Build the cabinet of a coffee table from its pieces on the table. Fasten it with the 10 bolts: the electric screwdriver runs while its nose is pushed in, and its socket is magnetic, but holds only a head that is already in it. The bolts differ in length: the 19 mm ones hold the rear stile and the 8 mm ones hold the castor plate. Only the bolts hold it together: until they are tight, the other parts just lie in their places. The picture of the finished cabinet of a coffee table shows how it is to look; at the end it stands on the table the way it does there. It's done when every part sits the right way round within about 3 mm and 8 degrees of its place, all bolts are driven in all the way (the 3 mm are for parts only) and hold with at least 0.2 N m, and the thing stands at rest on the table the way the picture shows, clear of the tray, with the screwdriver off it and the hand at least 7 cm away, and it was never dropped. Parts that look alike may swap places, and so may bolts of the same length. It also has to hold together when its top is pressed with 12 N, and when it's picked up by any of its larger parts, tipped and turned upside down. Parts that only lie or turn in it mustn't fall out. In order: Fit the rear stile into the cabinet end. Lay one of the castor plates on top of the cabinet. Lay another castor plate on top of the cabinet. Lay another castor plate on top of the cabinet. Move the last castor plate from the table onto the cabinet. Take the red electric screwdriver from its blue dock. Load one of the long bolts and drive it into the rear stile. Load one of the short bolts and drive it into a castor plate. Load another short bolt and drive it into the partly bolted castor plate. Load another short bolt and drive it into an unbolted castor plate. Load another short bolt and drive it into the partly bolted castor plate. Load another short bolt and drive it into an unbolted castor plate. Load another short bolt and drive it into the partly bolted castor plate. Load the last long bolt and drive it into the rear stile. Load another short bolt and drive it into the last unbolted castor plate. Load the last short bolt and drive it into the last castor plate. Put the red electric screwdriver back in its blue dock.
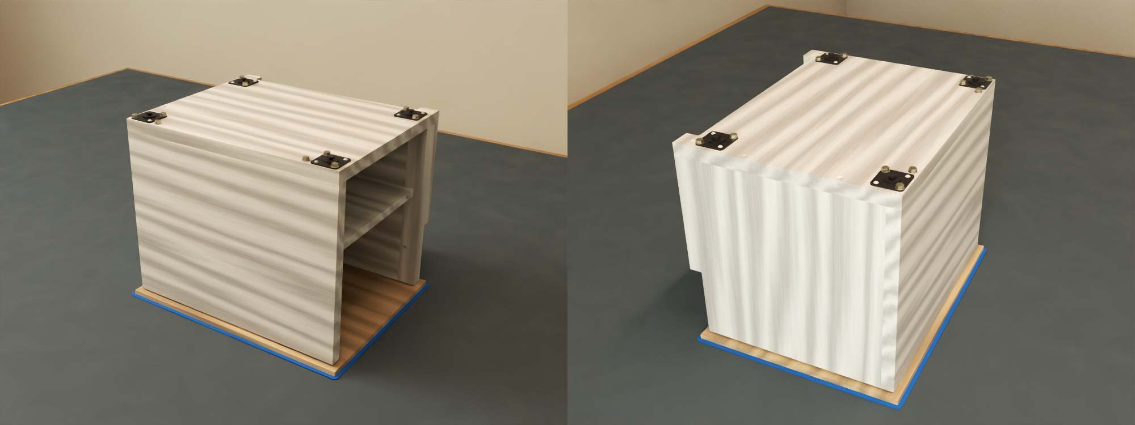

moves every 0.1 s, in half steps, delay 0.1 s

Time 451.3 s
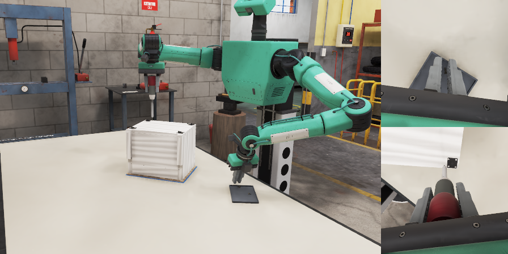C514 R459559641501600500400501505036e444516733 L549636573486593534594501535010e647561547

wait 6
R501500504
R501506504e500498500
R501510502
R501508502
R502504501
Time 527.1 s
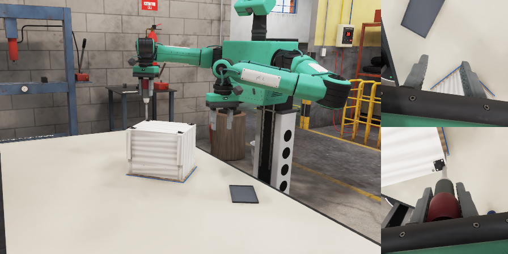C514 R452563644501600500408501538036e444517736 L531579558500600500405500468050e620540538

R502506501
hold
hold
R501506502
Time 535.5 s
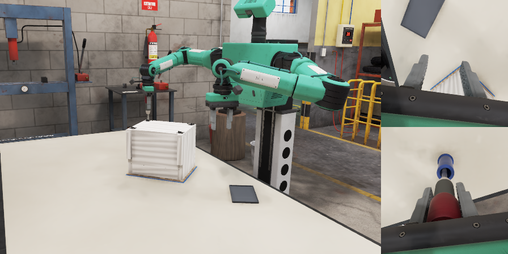C514 R441600748500600499470501596036e494524823 L531579558500600500405500468050e620541537

R505542503
R504528501
R504520499
R502512499
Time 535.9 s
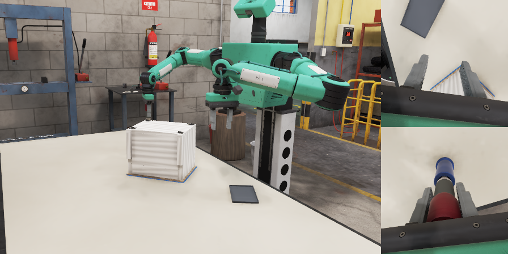C514 R441610749500600499471501596036e492525822 L531579558500600500405500468050e620541537

R504506499
R502502499
hold
hold
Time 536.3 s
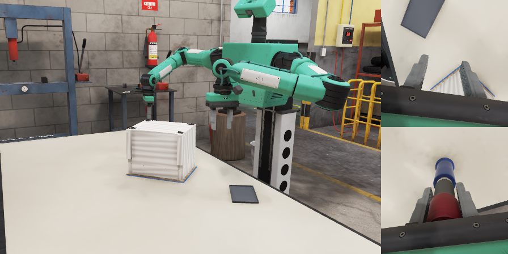C514 R442612748500600499471501596036e491525821 L531579558500600500405500468050e620541537

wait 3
R502502499500500500522
hold
R502500499
hold
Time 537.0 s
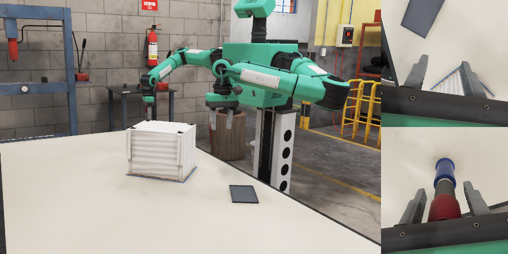C514 R442612748500600499471501596058e491525821 L531579558501600500405500468050e620542537

R504494501
R502488501
R502478499
R502468499
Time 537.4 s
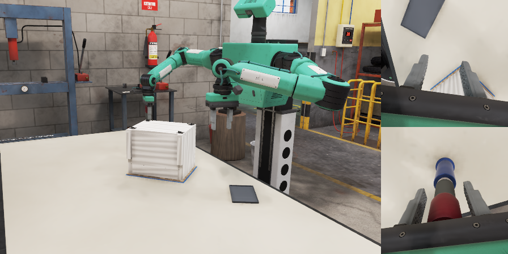C514 R442611748500600499471501596058e491525822 L531579558500600500405500468050e620541537

R502458499e510506505
R502446501
R501438502
R497436505
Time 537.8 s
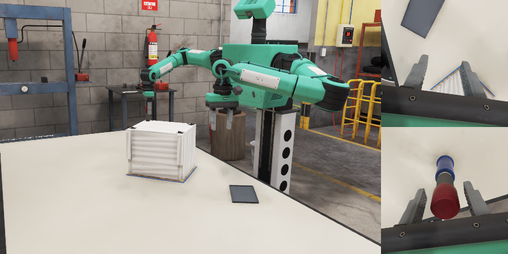C514 R442601748500600499471501596058e494525823 L531579558501600500405500468050e620542537

R487438512
R475442520
R463448528
R452454534
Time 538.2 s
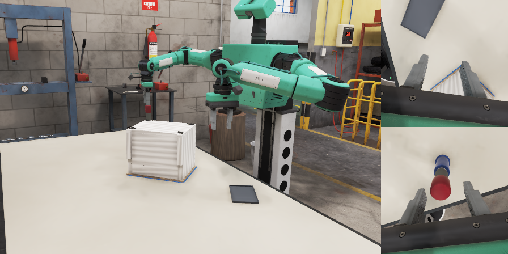C514 R437589752500600499470501596058e496524824 L531579558500600500405500468050e620542537

R450460534
R454466533
R466476525
R480484517
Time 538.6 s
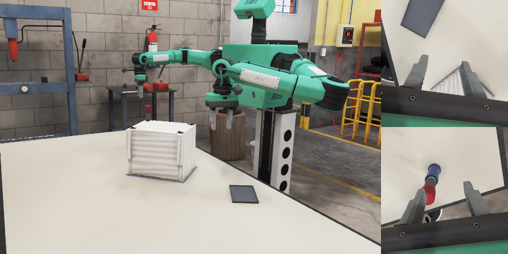C514 R427581758500600499470501596058e494525823 L531579558500600500405500468050e620542537

R490490509
R497494503
hold
hold
